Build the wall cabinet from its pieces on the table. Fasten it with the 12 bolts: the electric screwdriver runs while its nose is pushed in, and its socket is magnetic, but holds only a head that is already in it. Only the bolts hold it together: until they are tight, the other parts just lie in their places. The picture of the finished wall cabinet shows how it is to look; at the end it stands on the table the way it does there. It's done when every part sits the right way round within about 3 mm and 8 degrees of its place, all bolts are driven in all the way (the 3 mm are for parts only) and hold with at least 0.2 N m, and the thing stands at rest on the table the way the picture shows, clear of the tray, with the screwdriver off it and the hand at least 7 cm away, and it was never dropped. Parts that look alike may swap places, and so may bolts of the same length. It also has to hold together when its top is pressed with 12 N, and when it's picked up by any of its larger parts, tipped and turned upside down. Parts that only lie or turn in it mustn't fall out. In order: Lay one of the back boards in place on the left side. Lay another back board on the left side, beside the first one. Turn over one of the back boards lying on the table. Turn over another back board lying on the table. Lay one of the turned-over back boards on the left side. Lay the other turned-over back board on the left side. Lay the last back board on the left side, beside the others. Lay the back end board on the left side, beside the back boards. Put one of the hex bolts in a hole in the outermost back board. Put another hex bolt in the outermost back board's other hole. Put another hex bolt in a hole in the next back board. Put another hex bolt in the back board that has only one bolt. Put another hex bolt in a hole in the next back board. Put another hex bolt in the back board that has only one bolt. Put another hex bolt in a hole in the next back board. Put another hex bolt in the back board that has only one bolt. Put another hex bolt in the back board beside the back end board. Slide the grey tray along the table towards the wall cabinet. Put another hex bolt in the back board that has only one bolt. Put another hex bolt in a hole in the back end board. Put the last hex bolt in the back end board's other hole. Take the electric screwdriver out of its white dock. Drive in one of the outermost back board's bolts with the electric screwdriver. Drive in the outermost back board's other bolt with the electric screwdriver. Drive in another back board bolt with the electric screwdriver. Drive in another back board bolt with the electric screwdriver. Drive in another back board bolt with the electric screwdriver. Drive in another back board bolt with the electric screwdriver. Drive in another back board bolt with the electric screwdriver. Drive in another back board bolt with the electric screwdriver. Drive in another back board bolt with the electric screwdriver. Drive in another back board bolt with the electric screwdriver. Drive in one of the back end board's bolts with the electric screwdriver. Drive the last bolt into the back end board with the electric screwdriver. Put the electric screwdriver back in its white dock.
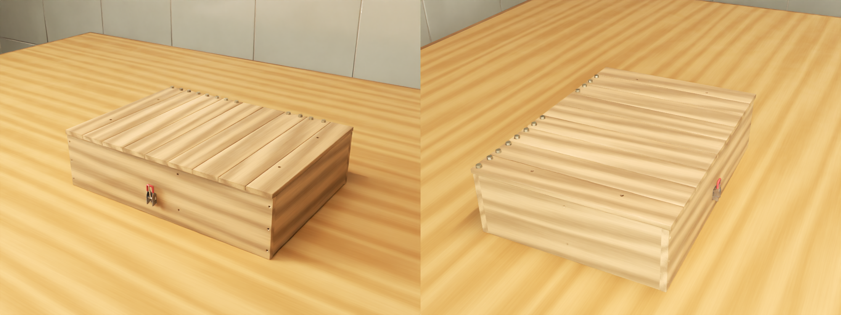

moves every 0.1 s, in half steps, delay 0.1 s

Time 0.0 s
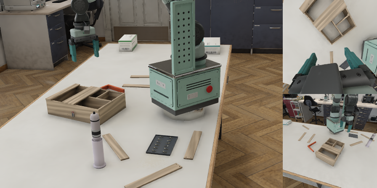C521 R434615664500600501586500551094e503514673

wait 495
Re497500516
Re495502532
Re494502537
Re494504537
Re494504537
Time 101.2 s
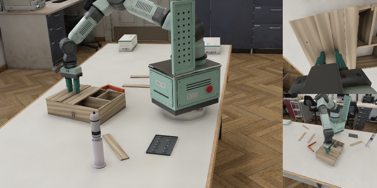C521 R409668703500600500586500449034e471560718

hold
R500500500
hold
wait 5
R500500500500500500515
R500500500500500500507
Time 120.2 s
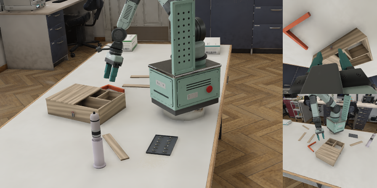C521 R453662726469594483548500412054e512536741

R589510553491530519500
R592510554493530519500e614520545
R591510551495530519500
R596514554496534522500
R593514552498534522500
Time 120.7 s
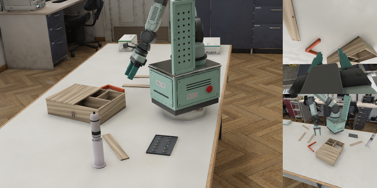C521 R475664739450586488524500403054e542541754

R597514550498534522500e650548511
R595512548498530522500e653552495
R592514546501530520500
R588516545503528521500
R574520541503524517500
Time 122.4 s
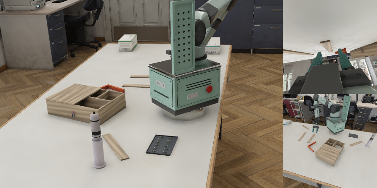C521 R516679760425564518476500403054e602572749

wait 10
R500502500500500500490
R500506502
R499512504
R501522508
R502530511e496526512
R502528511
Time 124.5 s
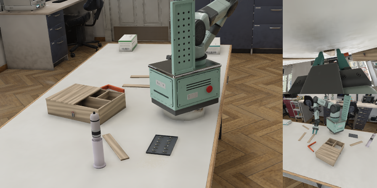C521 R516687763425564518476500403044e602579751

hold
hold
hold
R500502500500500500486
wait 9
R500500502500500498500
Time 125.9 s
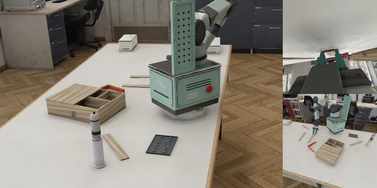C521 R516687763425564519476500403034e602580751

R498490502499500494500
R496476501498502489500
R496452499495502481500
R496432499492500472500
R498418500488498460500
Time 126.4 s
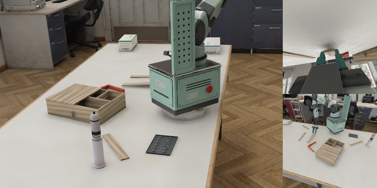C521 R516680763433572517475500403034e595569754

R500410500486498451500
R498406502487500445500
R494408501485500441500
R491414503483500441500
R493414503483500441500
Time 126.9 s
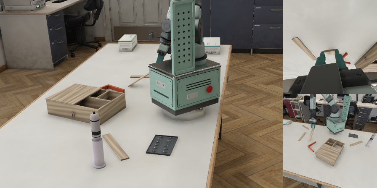C521 R515657763474596507476500403034e562529742

R497424504483500441500
R499432504484500439500
R500446502486500439500
R500454502486500439500
R502470502486500439500
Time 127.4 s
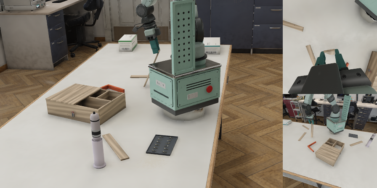C521 R514638764527596493476500403034e538519731

R502480502484500439500
R502492502484500439500e399562534
R500500502486500439500e379570521
R493510503487500445500e381578511
R485516504488500451500e390584506
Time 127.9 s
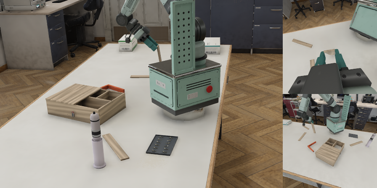C521 R514635764573566481475500403034e514532738

R472522508492498464500e405580499
R459526514494498477500e416574490
R448526518499500494500e439556488
R438528518503500509500
R428532519507500521500
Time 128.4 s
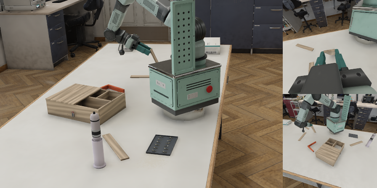C521 R504641767585548478475500403034e490552738

R426538518509500532500
R428542519510500540500
R432542519511500544500
R436544518513500547500
R437548516513500547500
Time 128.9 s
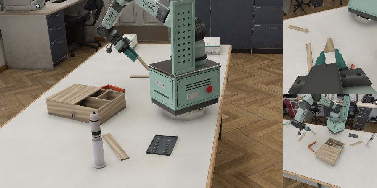C521 R487650771569571482475500403035e489554738

R443554515513500547500
R445558513512500549500
R451562512512500549500
R458564511512500549500
R464570510513500547500e521502520
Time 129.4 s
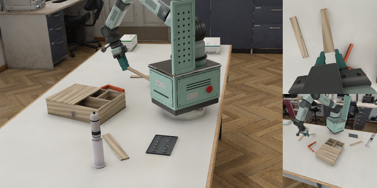C521 R471666775529595493475500403035e494551740

R468570509511500544500
R479568507510500538500
R489562504509500532500
R494548501506500523500
R496536499504500515500
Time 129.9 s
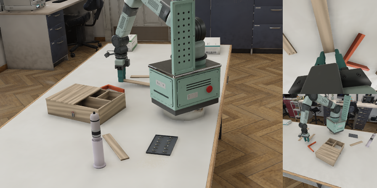C521 R464684777495600502475500403035e499555747

R498524500
R500516498
R502510498
R502506498
hold
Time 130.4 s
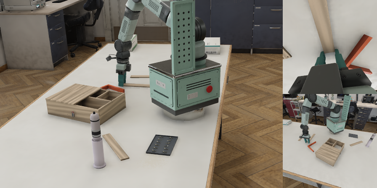C521 R464689777491600503475500403034e500559750

hold
R500500500
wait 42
R500500500500500500514
R500500500500500500513
hold
hold
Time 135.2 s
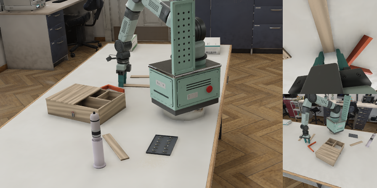C521 R464689777491600503475500403048e500559750

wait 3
R500498500
R500496500
R502492500
R506486503500500502507
R517482507501500506500
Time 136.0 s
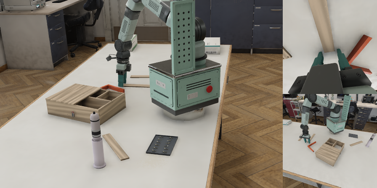C521 R464688777491600503475500403047e500559750

R534482514504498513500
R559480524505498521500
R577478535506496525500
R589482539507496530500
R591484539507496532500
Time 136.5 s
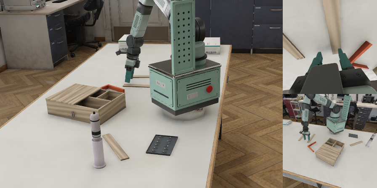C521 R476683782477597505477500403054e519553756

R595484540507496534500
R597484538506496535500
R599484537506496535500
R601482539506496535500e730598457
R603482541506496535500
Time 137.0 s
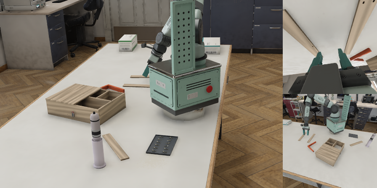C521 R500679791449585510481500402054e572563762

R603482539507498534500
R582490530505498529500
R567500521502498523500
R544510513501498516500e548576455
R525514506500500510500
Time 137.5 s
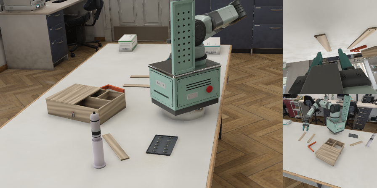C521 R522675800429569512484501401054e613591743

R512516502
R504512503500500500500
hold
R498504500
hold
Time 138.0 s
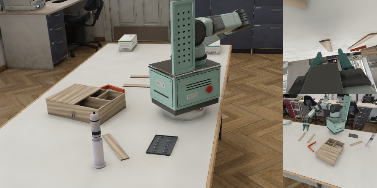C521 R527678801425565512484500401054e616598740

hold
hold
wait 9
R500500500500500500490
R502506502
R501512504
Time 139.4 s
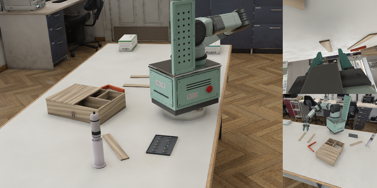C521 R527678801425565512484500401052e616598740

R501520508
R504526513500498502500
R504526513
R503522509
R501518504
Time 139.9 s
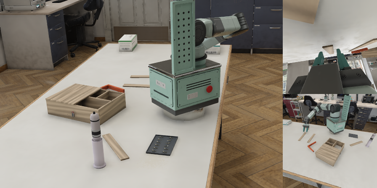C521 R528684804424564511485500401044e614604741

R500512502
R500506502
hold
hold
hold
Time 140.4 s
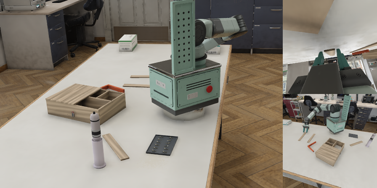C521 R528686804424564511485500401044e614606742

hold
R500500500500500500485
hold
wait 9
R500492500501500496500
R500480502499500492500
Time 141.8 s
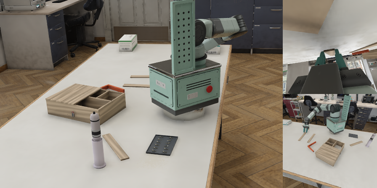C521 R528686804424564511485500401034e614606742

R498460502497500481500e484420524
R496440499495500471500
R496420499494500461500
R494406499492500452500
R496402499491500444500e369312523
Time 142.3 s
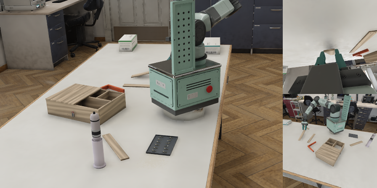C521 R527671804442581509485500401034e606580749

R498404502489500441500
R496410499490500440500
R492412499490500438500
R492420499490500438500e366436492
R496430499488500437500
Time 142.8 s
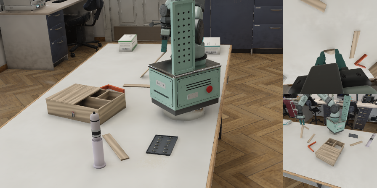C521 R526647804493600501484500401034e569540750

R498446500490500438500
R496456501490500438500
R499470504490500438500
R502480502488500437500e408552529
R502494500488500437500
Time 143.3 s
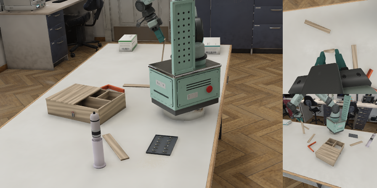C521 R525634805546588493484501401034e540538752

R502504498488498437500
R498512500491498444500
R490518500492500450500
R473524504492500460500
R458528507494500473500e421584499
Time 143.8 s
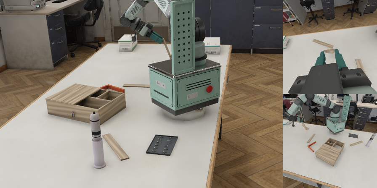C521 R524636805583554487484500401034e518557758

R446530509498500489500e427568490
R437530512501498504500
R431534511503498519500
R428540508505500531500
R428542508506500539500
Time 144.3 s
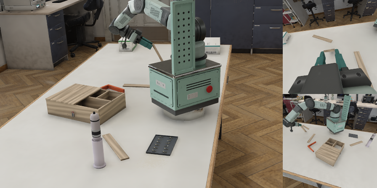C521 R507644808583555487484500401034e503574757

R431544511507500544500
R433548513509500546500
R437550512508500548500
R441552511508500550500
R445556511508500550500
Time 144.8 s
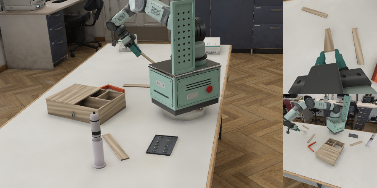C521 R491655810558581491484500401035e504574758

R450560510508500548500
R456562509508500548500e551492521
R463564506506500550500
R471564505506500548500
R479564505507500542500
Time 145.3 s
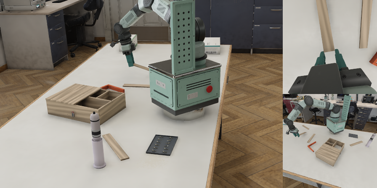C521 R478673813514599498485500401035e515572763

R483560503505500533500
R489552502504500525500
R496540501504500515500
R500530500501500508500
R500520500
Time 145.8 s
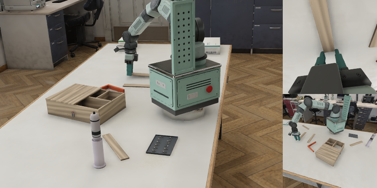C521 R474686813492600502484500401034e524577767

R500512500
R500508500
R500504500
hold
hold
hold
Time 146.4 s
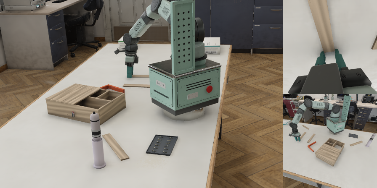C521 R474689813490599501485500401034e524579767

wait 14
R500500500500500500514
R500500500500500500513
hold
hold
hold
hold
hold
hold
R500498500
R498496500
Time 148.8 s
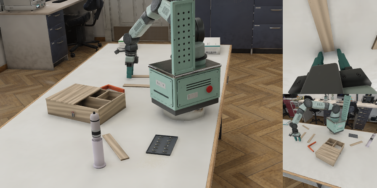C521 R474689813490599501485500401047e525579767

R498492498
R498490498
R502486498500492500503
R506484499500482500500
R512484500500468498500e523498506
